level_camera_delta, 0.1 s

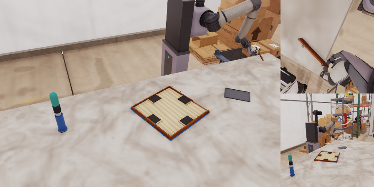R 918 905 1676, 99 3 -16, -3 100 2, 0, tips 16 32 90, 16 49 91, 5 38 53, -8 36 47. Base. Camera 914, 0 61 79, 100 0 0

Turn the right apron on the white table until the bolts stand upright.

R499502500t501508496i501492495m500500500r500499500 B500500500
